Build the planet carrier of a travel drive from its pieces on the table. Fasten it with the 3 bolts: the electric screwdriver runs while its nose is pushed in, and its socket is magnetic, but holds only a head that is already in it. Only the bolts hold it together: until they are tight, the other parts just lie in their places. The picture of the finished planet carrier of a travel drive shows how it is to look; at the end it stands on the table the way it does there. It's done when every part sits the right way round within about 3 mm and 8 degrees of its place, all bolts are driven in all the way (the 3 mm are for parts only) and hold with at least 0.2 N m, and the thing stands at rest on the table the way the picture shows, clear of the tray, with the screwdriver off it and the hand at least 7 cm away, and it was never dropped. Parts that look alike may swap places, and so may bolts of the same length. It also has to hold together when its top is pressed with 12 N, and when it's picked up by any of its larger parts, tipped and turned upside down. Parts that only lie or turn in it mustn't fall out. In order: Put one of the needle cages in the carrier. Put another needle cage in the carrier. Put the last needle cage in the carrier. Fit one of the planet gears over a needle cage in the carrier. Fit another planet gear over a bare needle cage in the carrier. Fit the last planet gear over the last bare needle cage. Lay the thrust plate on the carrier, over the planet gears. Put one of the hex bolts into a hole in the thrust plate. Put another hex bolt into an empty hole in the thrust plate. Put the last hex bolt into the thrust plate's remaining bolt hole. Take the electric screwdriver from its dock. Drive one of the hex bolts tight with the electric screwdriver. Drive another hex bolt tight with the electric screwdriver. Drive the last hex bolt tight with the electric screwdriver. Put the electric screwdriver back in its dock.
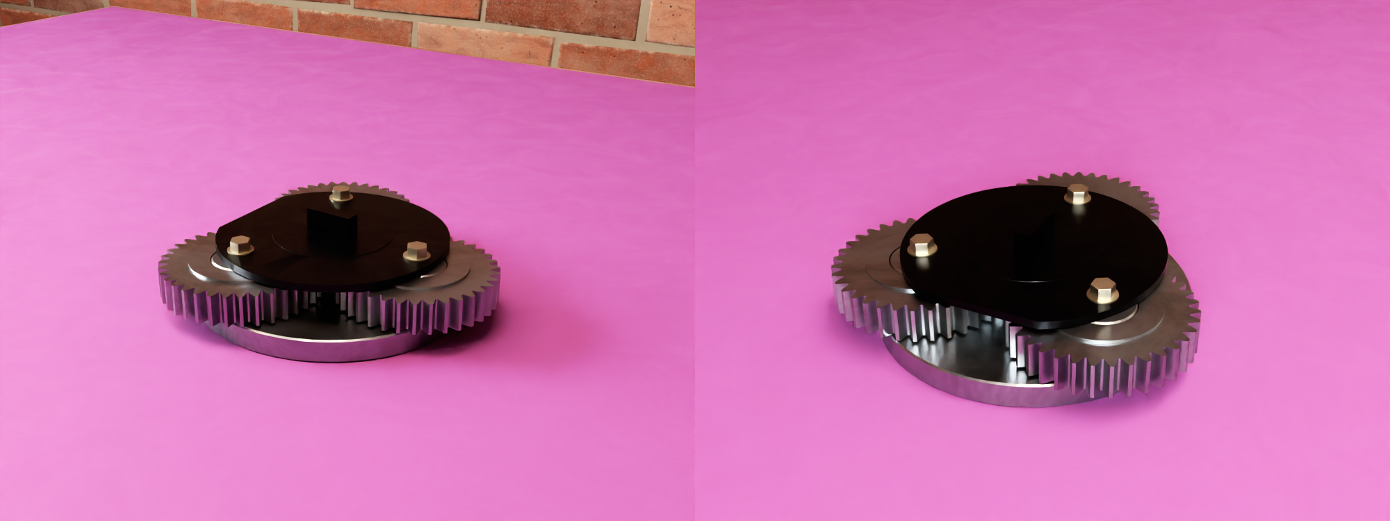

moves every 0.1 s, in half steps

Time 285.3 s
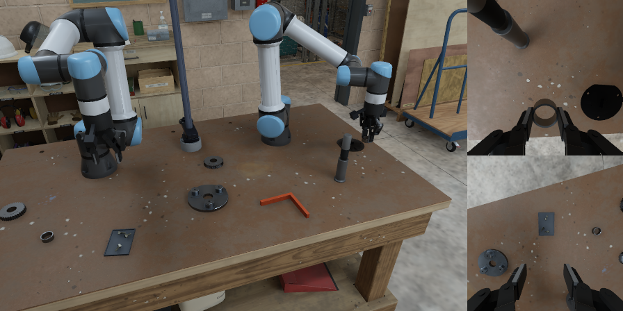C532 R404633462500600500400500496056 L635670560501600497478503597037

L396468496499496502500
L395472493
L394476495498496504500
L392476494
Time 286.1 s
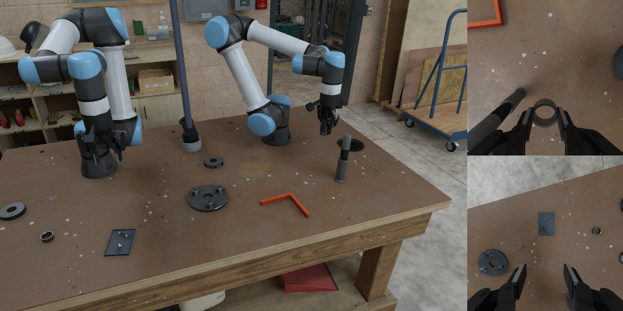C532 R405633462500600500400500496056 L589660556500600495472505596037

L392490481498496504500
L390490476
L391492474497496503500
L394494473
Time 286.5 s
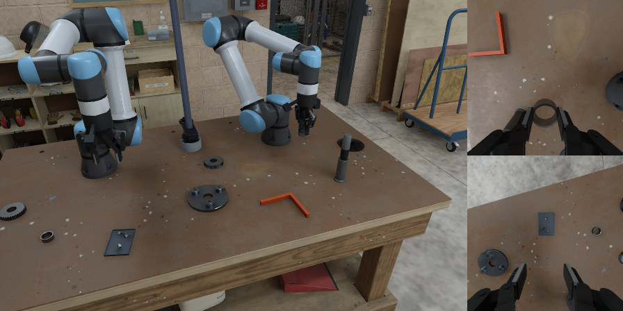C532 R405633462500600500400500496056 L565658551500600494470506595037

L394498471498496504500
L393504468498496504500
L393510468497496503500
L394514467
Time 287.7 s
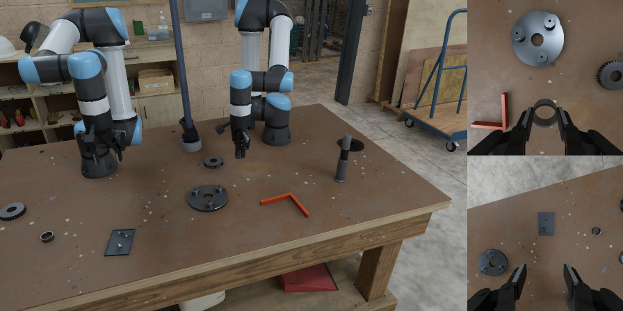C532 R405633462500600500400500496056 L501669526499600491462508592037

L415550450497498503500
L424556454496496505500
L440562463
L455562473497498503500
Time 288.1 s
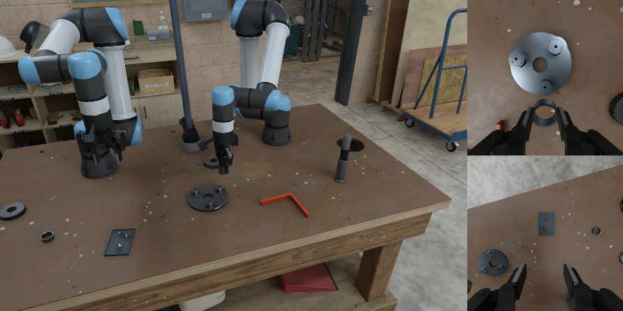C532 R405633462500600500400500496056 L487681517498599490460508591037

L471558482497498503500
L481548489
L492534494499498502500
L499522497
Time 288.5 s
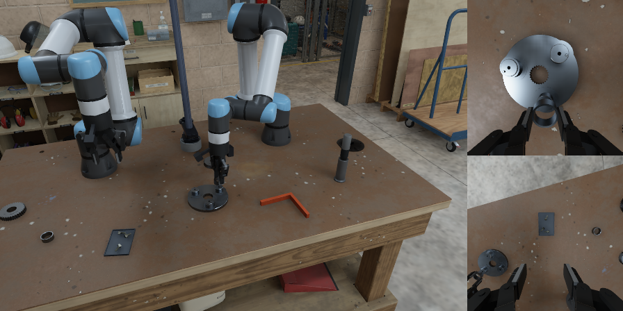C532 R405633462500600500400500496056 L483690515498599489458509590037

hold
L500504500
hold
hold
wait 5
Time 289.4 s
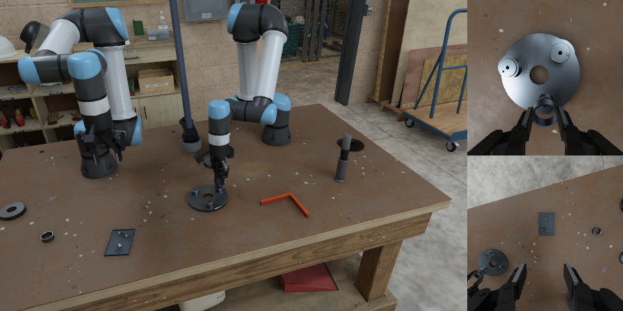C532 R405633462500600500400500496056 L484691515498599489458509590037

L498504499
L496510498498500499500
L498512499
L500510500
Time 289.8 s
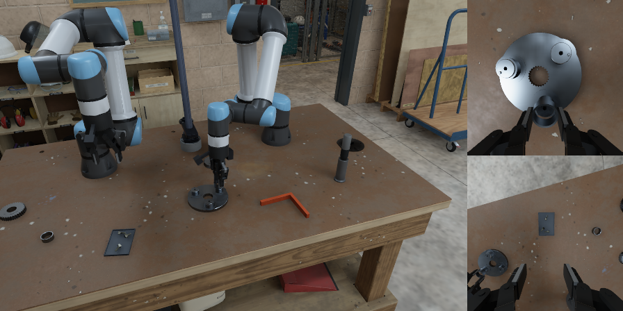C532 R405633462500600500400500496056 L483693515498599488458510590037

L500508500
L501506498
L501506498502500501500
L499506497504500500500
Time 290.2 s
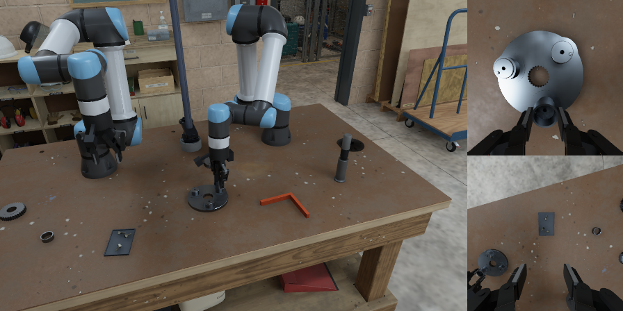C532 R405633462500600500400500496056 L483694514498599489458509590037

L499506497508500497500
L499504497511500496500
L498506499510500498500
L498506499510500498500
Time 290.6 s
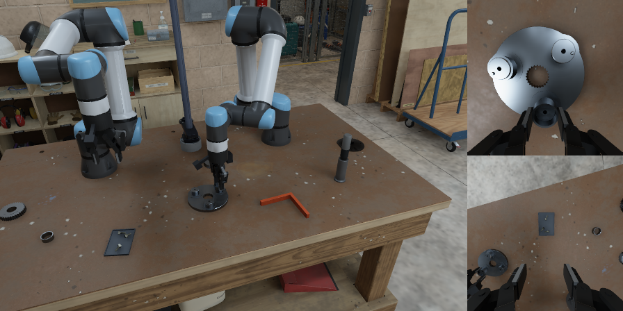C532 R405633462500600500400500496056 L483696514501600496458503591037

L499508497507500499500
L499510497504500500500
L498510499502500501500
L498510499
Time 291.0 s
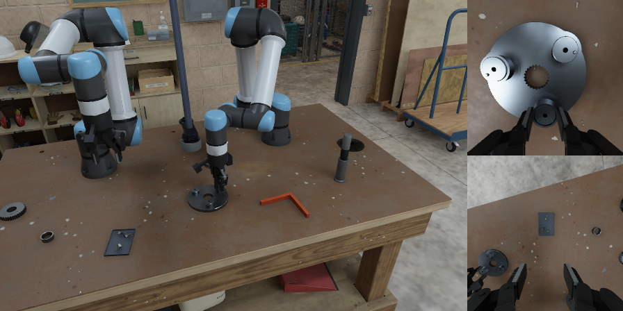C532 R405633462500600500400500496056 L483698514501600500458500591037

L501510498500500500500
L501508498
hold
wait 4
L501504498500500500515
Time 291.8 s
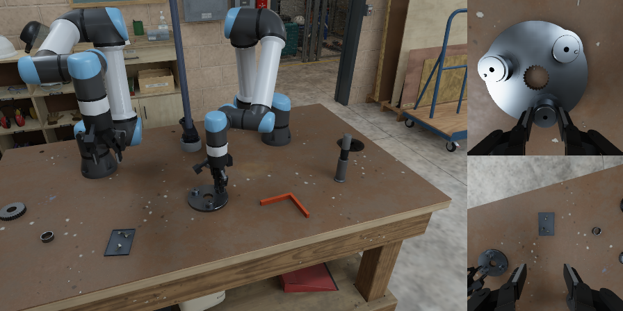C532 R405633462500600500400500496056 L483698514501600500458500591037

hold
L500504500
hold
hold
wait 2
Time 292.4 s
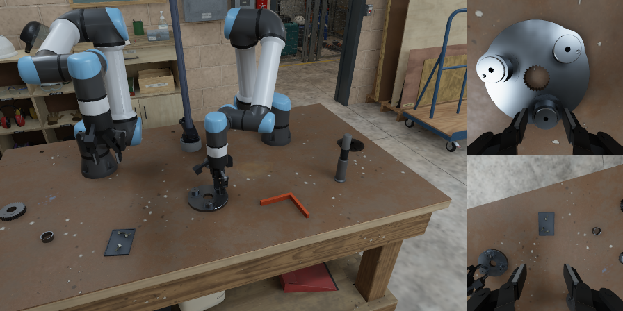C532 R405633462500600500400500496056 L483699514501600500458500591052

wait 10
R496504500500502500500 L500496500
R489510499 L500488500
R478518499500508500500 L499476502
R462530496500518500500 L502464505
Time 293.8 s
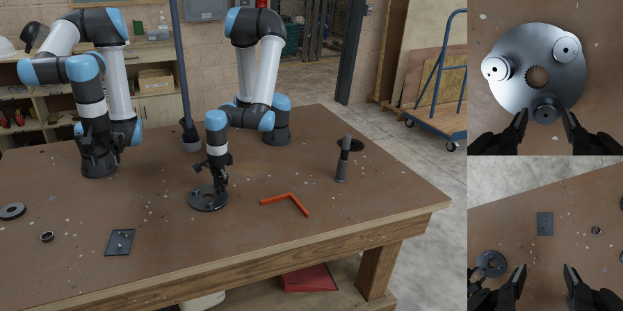C532 R402635462500600501400500499056 L483696514501600500458500591052

R450542494500526500500 L505454518
R439548494500532500500 L514444542
R436550495499534502500 L521442565500500500500
R435554492499536502500 L526448578
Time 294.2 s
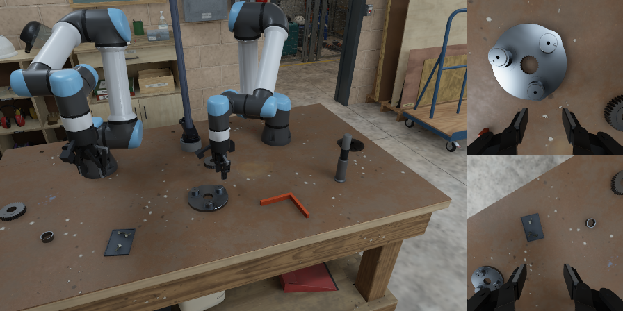C532 R390645461501600501402501521056 L486685522501600500458501591052

R435554492499536502500 L530454587
R434554491500536500500 L536460594502500501500
R434552489499536502500 L536466594
R437554489499536502500 L535470587
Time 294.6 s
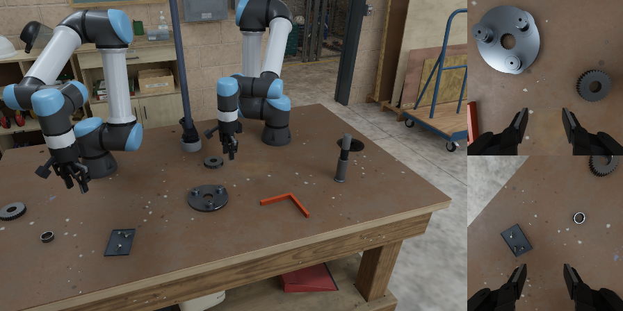C532 R375657459501600501412500547056 L493676542499600499458501591052

R439556489499536502500 L530474573
R439560494499538502500 L524482557
R441560495499536502500 L518490541
R442560493499536502500 L512494527
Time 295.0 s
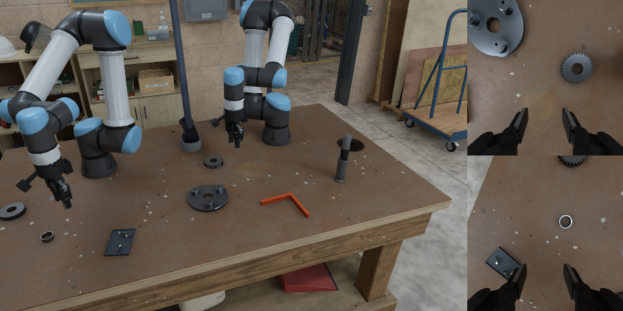C532 R362670457501600501428500569056 L499672555500600499458501591052

R442558493499536502500 L504498515
R439558494499536502500 L502498505
R442558493497536501500 L502498501500500500500
R449558492497534501500
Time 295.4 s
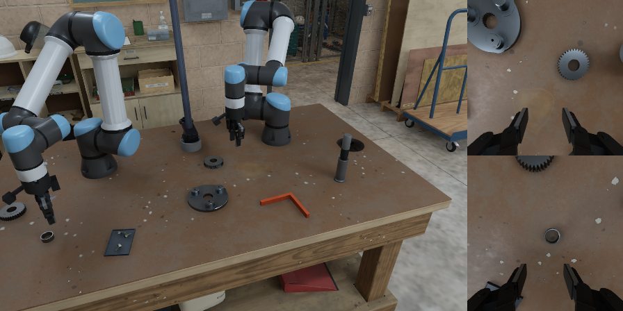C532 R349683456501600501449500586056 L499671557500600499458500591052

R457556493499532502500
R469548496499526502500
R480536500499518502500
R491524500499512502500
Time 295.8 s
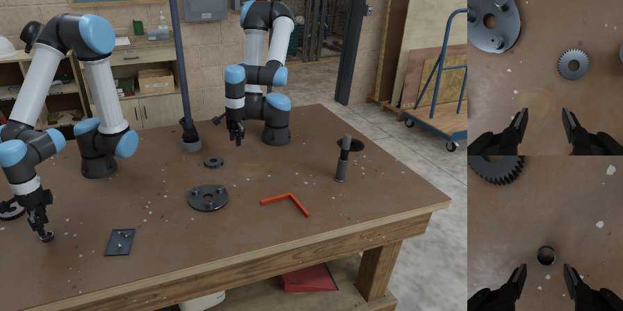C532 R342693455501600500467500595056 L499671557500600499458500591052

R496512500499506502500
hold
R500502500500500500500
hold
hold
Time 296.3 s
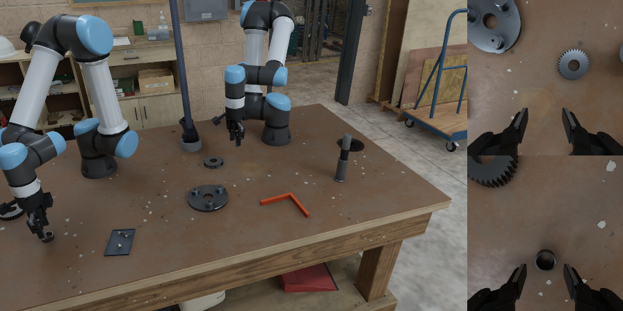C532 R342695455501600500470500595056 L499671557500600499458500591052

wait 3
R500502500
R500504500
R500506500
R499508502
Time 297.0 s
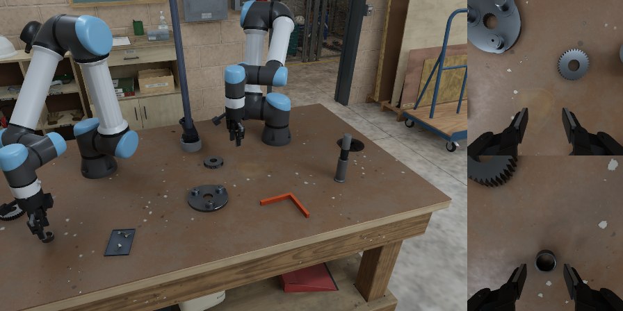C532 R342696455501600500470500595056 L499671557500600499458500591052

R499512502
R500512500
R500510500
R500510500
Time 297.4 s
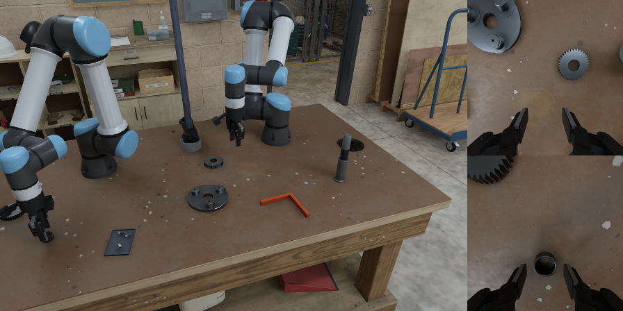C532 R342698455501600500470500595056 L499671557500600499458500591052

R500510500
R500510500
R500510500
R500510500
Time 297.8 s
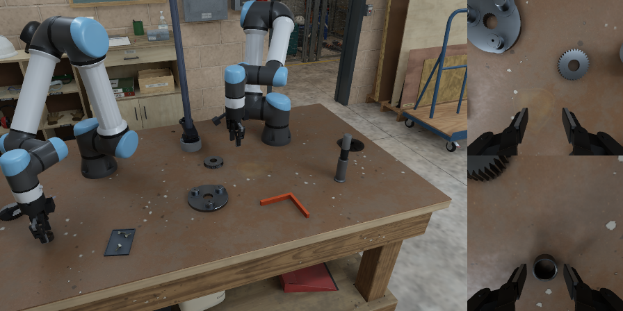C532 R342701455501600500470500595056 L499671557500600499458500591052

R502508501
R502508501
R500506500
R500504500
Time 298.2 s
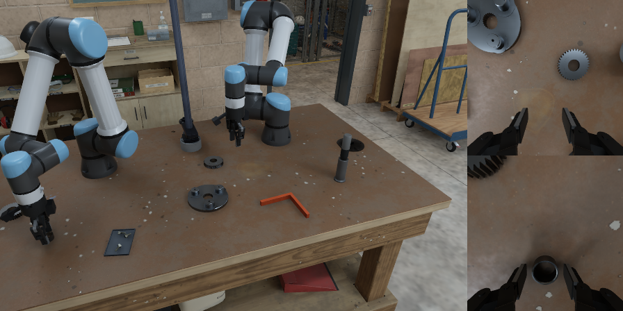C532 R342702455501600500470500595056 L499671557500600499458500591052

hold
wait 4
R500500500500500500460
R500500500500500500460
R500500500500500500460
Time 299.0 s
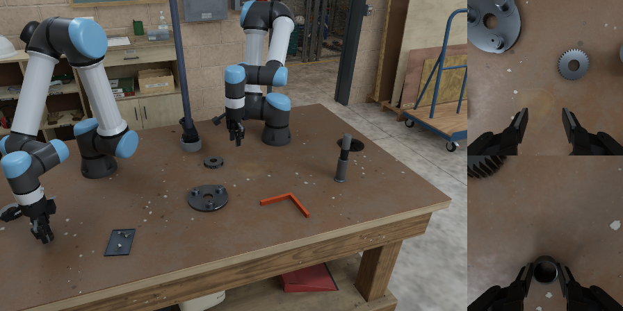C532 R342702455500600500470500595038 L499671557500600499458500591052

R501502498498500499490
R500500500500500500490
R500500500500500500490
hold
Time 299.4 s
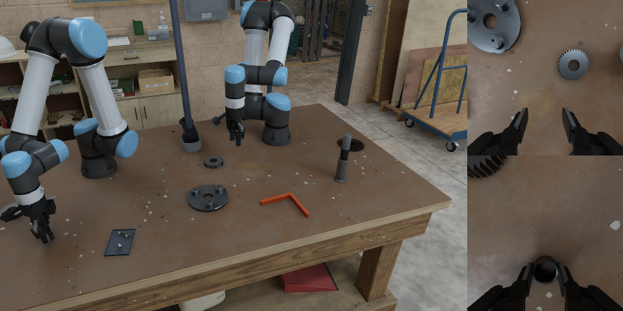C532 R342702455501600500470500595037 L499671557500600499458500591052

hold
hold
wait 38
L500500500500500500504
R500496500 L496498494
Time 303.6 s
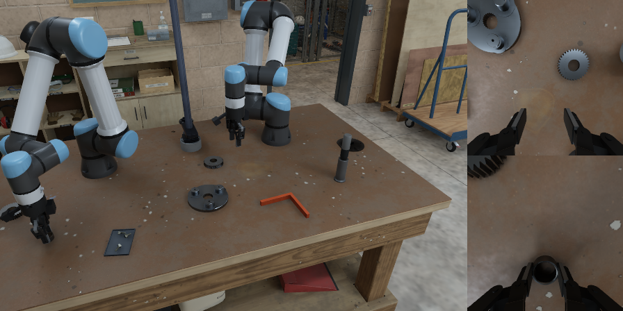C532 R342702455501600500470500595037 L499671557500600499458500591056

R502488501 L491492487499502502500
R505472503502500496500 L486486474495508506500
R512458503505500494500 L480480458489514515500
R527444504509500486500 L472476447485518522500
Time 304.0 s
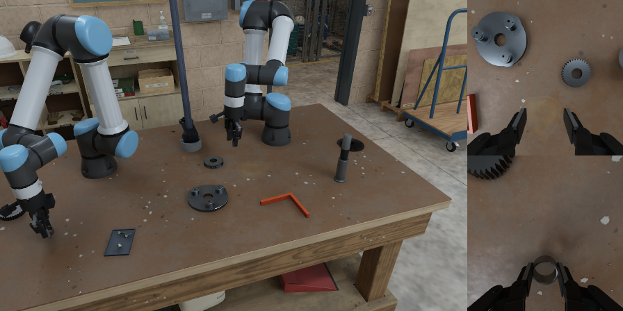C532 R344695456504600502470499595037 L495668549492600494465503594056

R545436503515500476500 L466474445483520523500
R558432503521500470500 L464474444480522524500
R567432502522500466500 L463474441478522523500
R573434503523500464500 L464474439477522522500
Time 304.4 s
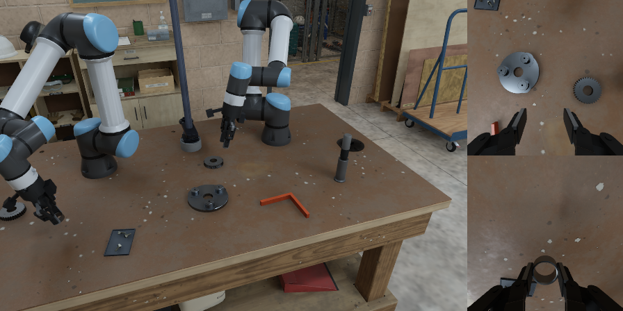C532 R357681457524596515469493595037 L488662537474595483480512597056

R578438503523500464500 L467472438477520522500
R581440502523500464500 L468470441476520524500
R576438502523500464500 L466470445475520521500
R574438501523500464500 L466472445473520521500
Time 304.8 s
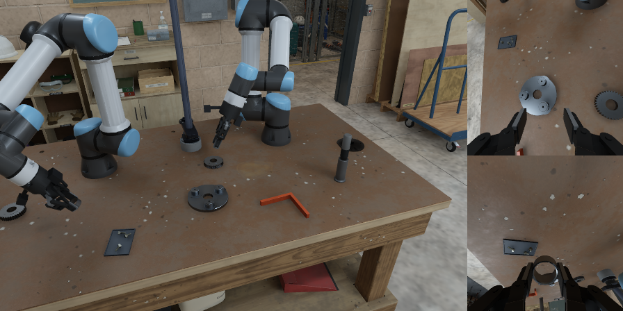C532 R373667457546584529467486593037 L480656524457586472492527596056

R577440500523500464500 L467474447471518520500
R579444501523500464500 L467474447471518520500
R582444505523502464500 L466472445470518521500
R583446507523502464500 L467472443470516521500
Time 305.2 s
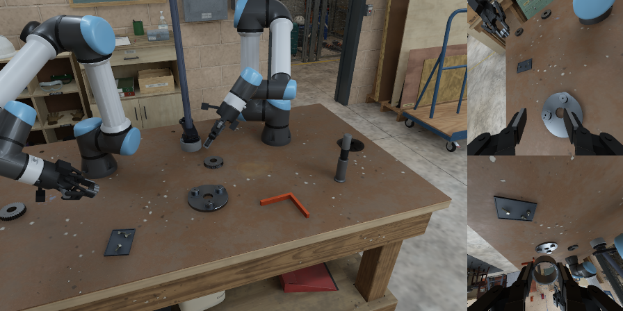C532 R390655458564565541463480591037 L473650512442572463499545589056

R583446507523500464500 L467474443469514519500
R583446507524500463500 L465474442467514518500
R579450506523500464500 L463472441467514518500
R582452505523500464500 L464472439467514518500
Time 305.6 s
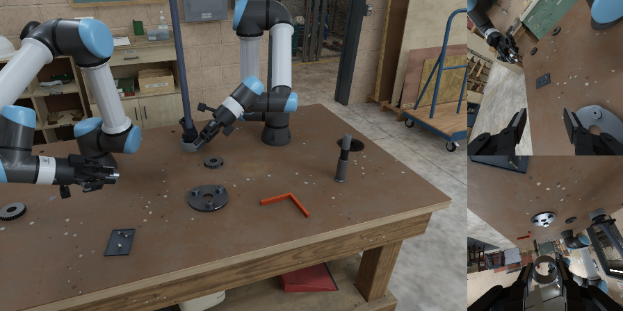C532 R408643460577540549457475587037 L465644500430555455502565576056

R583454505521502464500 L463474441466512517500
R584458508523502464500 L463476441466510517500
R582462509522500466500 L464478444466510517500
R572468511518500471500 L465478446466508517500
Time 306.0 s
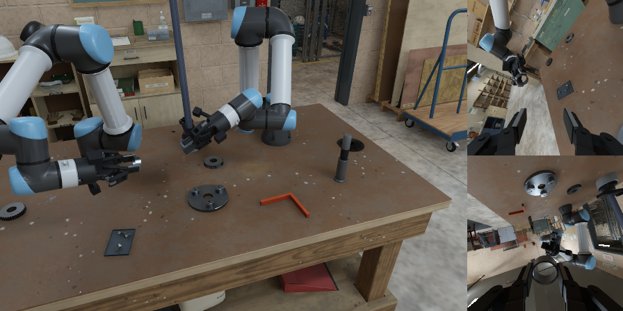C532 R426634462583514553451474583037 L458639487421536450500581558056

R559474512515502476500 L466476449463506518500
R540482510513502482500 L464476448463506518500
R524492509509500486500 L461478447464506516500
R513496506 L461478451466504515500
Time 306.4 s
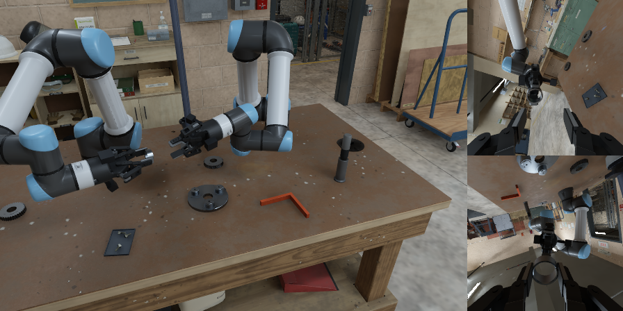C532 R434631464585500553449474582037 L450633476417514447493593536056

L465482462469502514500
L472488474477502511500
L480494482485500509500
L489498490491500505500
